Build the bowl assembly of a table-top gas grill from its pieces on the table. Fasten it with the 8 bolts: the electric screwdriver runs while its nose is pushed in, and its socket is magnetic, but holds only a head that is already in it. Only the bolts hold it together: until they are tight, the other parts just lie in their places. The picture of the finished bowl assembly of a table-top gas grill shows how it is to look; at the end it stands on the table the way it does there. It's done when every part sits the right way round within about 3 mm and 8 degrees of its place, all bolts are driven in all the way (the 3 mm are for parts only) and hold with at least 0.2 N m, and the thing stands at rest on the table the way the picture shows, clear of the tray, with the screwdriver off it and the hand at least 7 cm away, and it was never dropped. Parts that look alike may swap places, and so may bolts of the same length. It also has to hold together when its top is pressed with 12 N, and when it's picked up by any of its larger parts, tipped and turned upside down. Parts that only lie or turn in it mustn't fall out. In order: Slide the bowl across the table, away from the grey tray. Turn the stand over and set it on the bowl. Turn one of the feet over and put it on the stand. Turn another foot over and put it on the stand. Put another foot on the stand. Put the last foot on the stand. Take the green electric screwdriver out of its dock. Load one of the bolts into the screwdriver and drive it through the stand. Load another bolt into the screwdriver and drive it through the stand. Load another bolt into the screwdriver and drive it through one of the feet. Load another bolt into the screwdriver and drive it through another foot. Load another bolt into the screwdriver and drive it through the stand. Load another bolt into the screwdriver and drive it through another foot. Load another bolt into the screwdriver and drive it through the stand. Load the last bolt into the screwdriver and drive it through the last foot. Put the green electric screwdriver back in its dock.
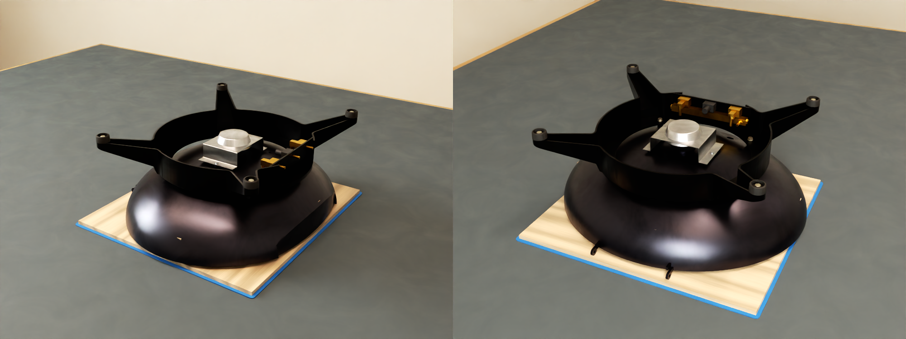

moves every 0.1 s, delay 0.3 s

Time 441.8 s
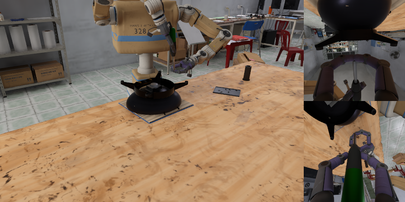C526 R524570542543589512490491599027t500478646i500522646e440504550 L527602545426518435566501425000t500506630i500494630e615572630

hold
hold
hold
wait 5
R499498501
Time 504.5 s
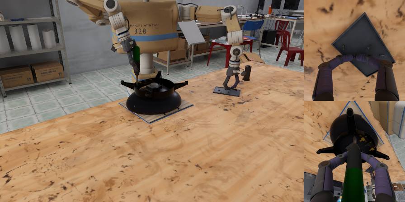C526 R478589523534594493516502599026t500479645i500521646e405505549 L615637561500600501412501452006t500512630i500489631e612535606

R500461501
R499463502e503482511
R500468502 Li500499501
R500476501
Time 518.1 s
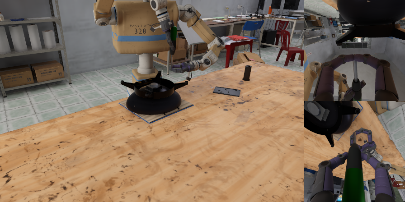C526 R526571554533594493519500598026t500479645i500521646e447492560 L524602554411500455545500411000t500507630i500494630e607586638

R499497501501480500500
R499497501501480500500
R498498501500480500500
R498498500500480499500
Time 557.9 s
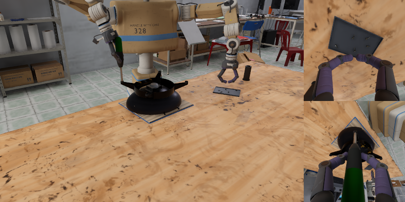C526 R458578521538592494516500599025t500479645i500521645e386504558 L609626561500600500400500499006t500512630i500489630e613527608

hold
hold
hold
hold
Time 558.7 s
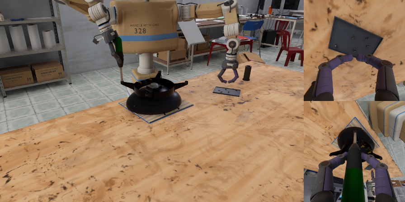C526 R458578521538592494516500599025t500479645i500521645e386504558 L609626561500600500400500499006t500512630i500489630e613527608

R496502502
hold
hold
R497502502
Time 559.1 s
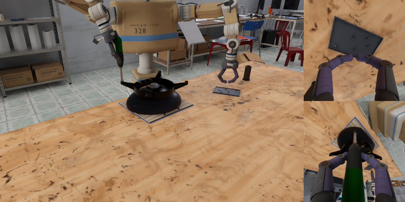C526 R458578521538592494515500599025t500479645i500521646e386504558 L609626562500600500400500499006t500512630i500489630e613527608

hold
hold
hold
hold
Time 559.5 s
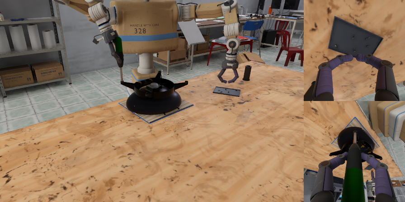C526 R458578521538592494516500599025t500479645i500521646e386504558 L609626561500600500400500499006t500512630i500489630e613527608

hold
hold
hold
hold
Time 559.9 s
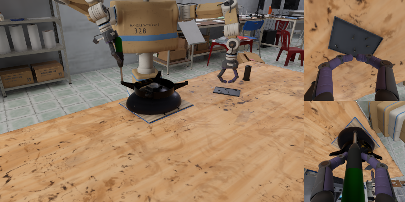C526 R458578521538592494516500599025t500479645i500521646e386504558 L609626561500600500400500499006t500512630i500489630e613527608

hold
hold
hold
hold
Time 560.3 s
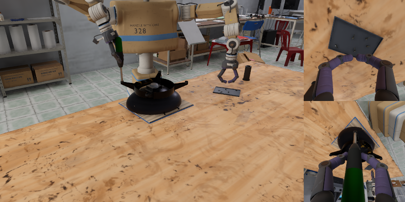C526 R458578521538592494516500599025t500479645i500521646e386504558 L609626561500600500400500499006t500512630i500489630e613527608

Rt500526488i500464481
R497501502t500520492i500471488
R497499502t500514496i500480493
R496499502t500510497i500485495
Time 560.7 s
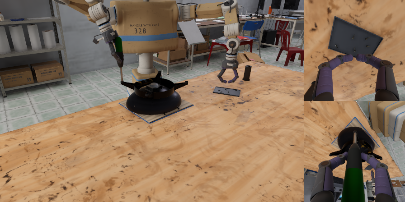C526 R458578521538592494516500599025t500479645i500521646e386504558 L609626561500600500400500499006t500512630i500489630e613527608

R495500502t500508498i500489497
R494500502t500506498i500492498
R494500502t500505498i500493498
R495500502t500504499i500494499
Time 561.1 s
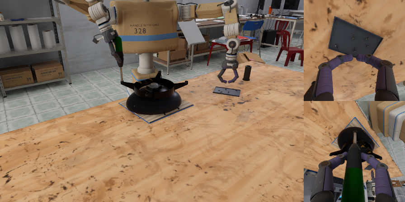C526 R458577521538592494516500599027t500478646i500522646e386504558 L609626561500600500400500499006t500512630i500489630e613527608

Rt500504499i500495499
Rt500504499i500496499
Rt500504499
R497500502t500503499i500496499
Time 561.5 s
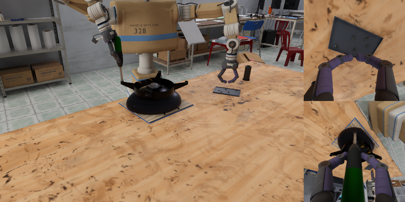C526 R457577522538592494516500599029t500477646i500522646e385504559 L609626561500600500400500499006t500512630i500489630e613527608

hold
Ri500497499
hold
hold
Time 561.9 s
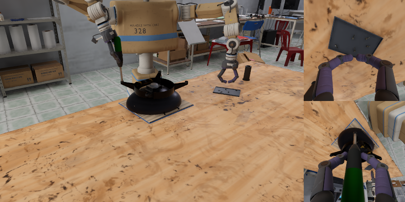C526 R457577522537593494516500599030t500477646i500523647e385504559 L609626561500600500400500499006t500512630i500489630e613527608

hold
hold
hold
hold
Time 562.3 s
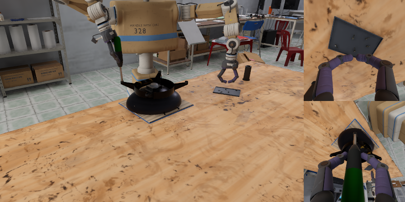C526 R456577522537593494516500599030t500476646i500523647e385504559 L609626561500600500400500499006t500512630i500489630e613527608

hold
hold
R498499501
R497499502
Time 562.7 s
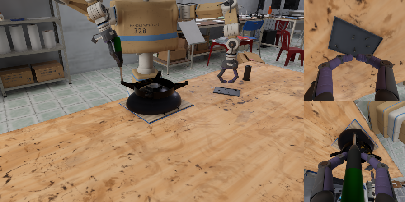C526 R456577522537593494516500599031t500476646i500523647e385504559 L609626561500600500400500499006t500512630i500489630e613527608

hold
hold
R499499501
hold
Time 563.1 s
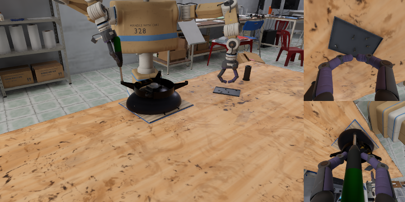C526 R456577522537593494516500599031t500476646i500523647e385504559 L609626561500600500400500499006t500512630i500489630e613527608

hold
hold
hold
hold
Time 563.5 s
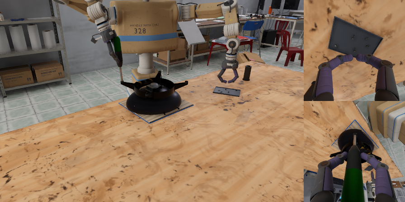C526 R456577522536593494516500599031t500476646i500523647e385504559 L609626561500600500400500499006t500512630i500489630e613527608

hold
hold
hold
Rt500506498i500493498
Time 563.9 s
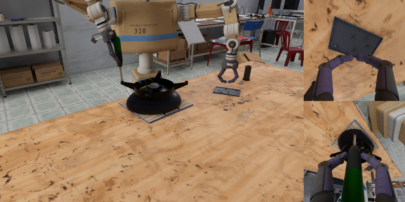C526 R456577522536593494516500599031t500476646i500523647e385504559 L609626561500600500400500499006t500512630i500489630e613527608

Rt500515495i500481493
Rt500524491i500468486
Rt500530486i500461479
hold
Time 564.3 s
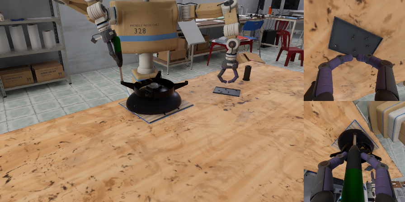C526 R456577522536593494516500599030t500476646i500523646e385504559 L609626561500600500400500499006t500512630i500489630e613527608

hold
hold
Rt500528487
hold
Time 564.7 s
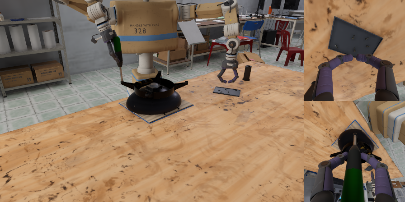C526 R456578522536593494516500599027t500478646i500521646e385504559 L609626561500600500400500499006t500512630i500489630e613527608

hold
hold
hold
hold
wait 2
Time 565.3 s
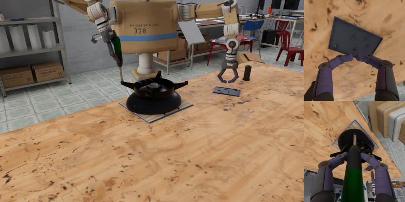C526 R456578522536593494516500599027t500478646i500521646e385504559 L609626561500600500400500499006t500512630i500489630e613527608

hold
hold
hold
hold
hold
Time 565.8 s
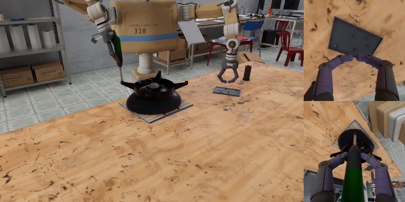C526 R456578522536593494516500599027t500478646i500521646e385504559 L609626561500600500400500499006t500512630i500489630e613527608

hold
hold
hold
hold
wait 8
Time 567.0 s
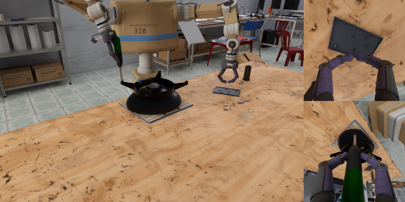C526 R456578522536593494516500599027t500478646i500521646e385504559 L609626561500600500400500499006t500512630i500489630e613527608

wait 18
Ri500462480
hold
hold
hold
hold
hold
hold
hold
hold
hold
hold
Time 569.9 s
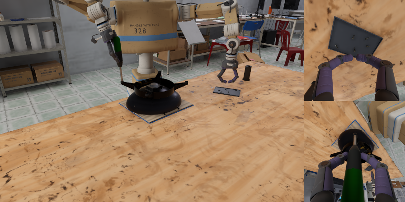C526 R456578522536593494516500599027t500478646i500521646e385504559 L609626561500600500400500499006t500512630i500489630e613527608

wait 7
L499500501
L499505500
R500497502 L500511500
R501496502 L500515500
R501495501 L499518501
R501492501 L499517501
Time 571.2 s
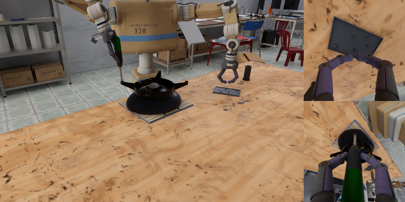C526 R456578522536593494516500599027t500478646i500521646e385504559 L609627561500600500400500499006t500512630i500489630e613527607

R500488501 L499514502
R500481501 L499510501
R500477501 L500506501
R500476501e506488505 L500503501
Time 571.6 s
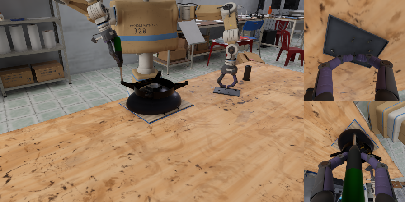C526 R456577522536593494516500599027t500478646i500522646e385503559 L609634561500600500400500499006t500512630i500489630e612532605

R500480501 L500501501
R500487502
Li500499501
Lt500500501
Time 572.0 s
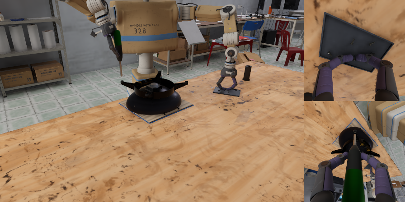C526 R456569522536593494516500599027t500478646i500522646e386500561 L609638561500600500400500499006t500512630i500490630e611534605

hold
hold
Lt500500501
Li500499501
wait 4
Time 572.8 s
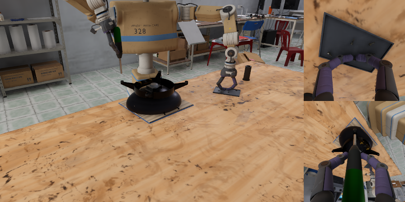C526 R456567522536593494516500599027t500478646i500522646e387498561 L608638561500600500400500499006t500511630i500489630e611534605

hold
Li500498501
hold
Lt500501501
hold
L500499501
L501498501i500499502
L501497502
Li500499501
L500499502
L500501501t500500499i500500499
Li500501499
hold
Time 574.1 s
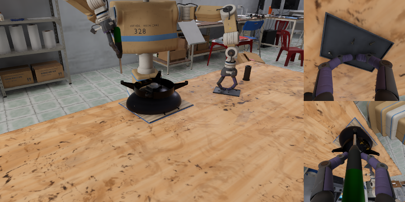C526 R456567522536593494516500599027t500478646i500522646e387498561 L609637561500600500400500499007t500512631i500488632e612534605

hold
L499500502
hold
hold
L500500501t500500501
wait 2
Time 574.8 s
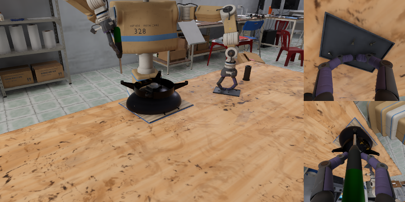C526 R456567522536593494516500599027t500478646i500522646e387498561 L609638561500600500400500499006t500512630i500489630e612534605

Lt500500501
Li500500501
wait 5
Li500499501
Lt500495500i500505500
hold
Lt500496500i500505500
Lt500501500i500501500
Lt500499498i500504497
hold
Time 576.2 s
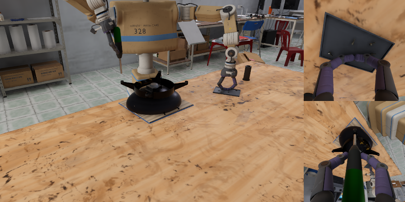C526 R456567522536593494516500599027t500478646i500522646e387498561 L609638561500600500400500499000t500507630i500493630e611535605

Lt500497499i500504498
Li500505498
Lt500496499
Lt500496498i500507497
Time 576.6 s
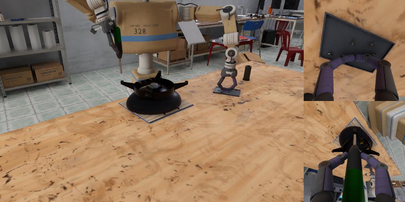C526 R456567522536593494516500599027t500478646i500522646e387498561 L609638561500600500400500499000t500508629i500493629e611535605

Li500508496
Lt500495497i500509495
hold
Lt500494496i500510494
Li500511494
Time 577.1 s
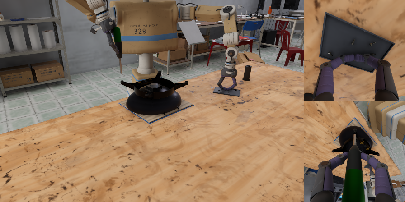C526 R456567522536593494516500599027t500478646i500522646e387498561 L609638561500600500400500499000t500507629i500493630e611535605

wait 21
R503497503 L500499502
R509496506500501500500 L500498502
R520495511500503501500 L500495502
R530495517500505501500 L500491501
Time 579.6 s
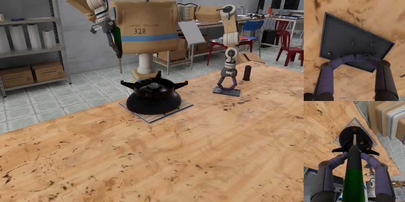C526 R456567522536593494516500599027t500478646i500522646e387498561 L609638561500600500400500499000t500507629i500493630e611535605

R539494522500505501500 L497485501501498502500
R543494524500506501500e533487493 L492479501503495504500
R545495525500507501500 L484473499506491508500
R546495526500507501500 L476470497508487513500
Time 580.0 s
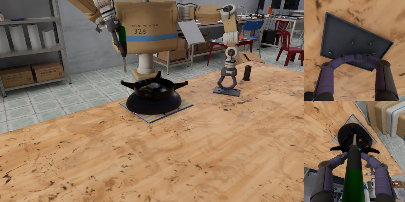C526 R463566525535594493520500598027t500478646i500522646e391496560 L609637561500600500400500499000t500507629i500494630e612534605

R546495525500507501500 L468470496511483518500i500510493
R545493524500506500500e546488502 L463473496512480520500
R545492525500506500500 L460476496513479521500
R545492525500507501500 L460479498513479522500
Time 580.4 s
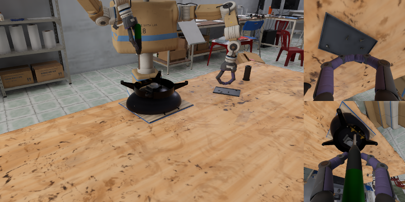C526 R479565533532594490528501596027t500478646i500522646e406491557 L604628561492600505401492490000t500507629i500494630e610529604

R545492525500507501500 L459481498513479522500
R546493524500506500500 L458483499514479523500
R542493522500506500500i500461479 L459485500513479522500
R537494520500506500500 L459486500513479522500e509521509
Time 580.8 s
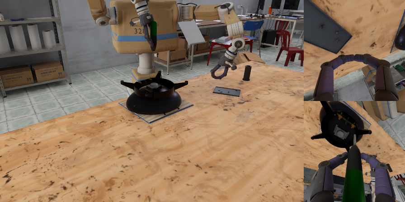C526 R501563544529595487538501593027t500478646i500522646e425486559 L587617559459590515416468457000t500507629i500494630e606531599

R527494516500504500500 L460487500513479522500
R518495511500502500500 L458489500513478522500
R508496505 L458491500513478522500
R501497502500501499500 L459493500513478522500
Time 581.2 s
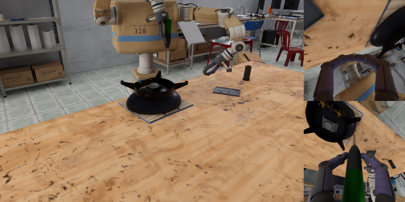C526 R519561552526595485546502589027t500478646i500522646e445485565 L570611558429570513445457429000t500507629i500494630e606538600

R498498500 L459494499513478522500
L460495499512478522500
L460498499512478522500
L460500500513477522500
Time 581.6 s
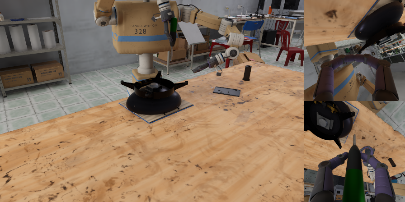C526 R524560555526595484548502588027t500478646i500522646e450486568 L553607557410544500482462409000t500507629i500494630e613554610

L460500499512478521500
L464499499510480519500
L470497499508484515500
L478494500506488511500
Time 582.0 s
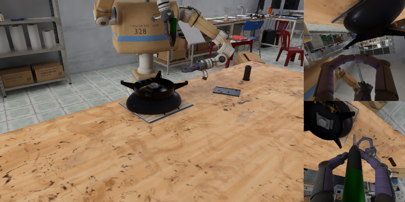C526 R524560555526595484548501588027t500478646i500522646e450486568 L537605556404518478519480404000t500507629i500494630e612576626

L487492500503493506500
L494492501
L498494501500499501500
hold
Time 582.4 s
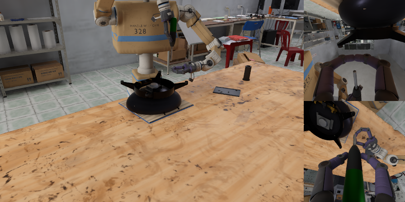C526 R524560555526595484548501588027t500478646i500522646e450486568 L525604555409502458542499409000t500507629i500494630e605589638

hold
hold
hold
hold
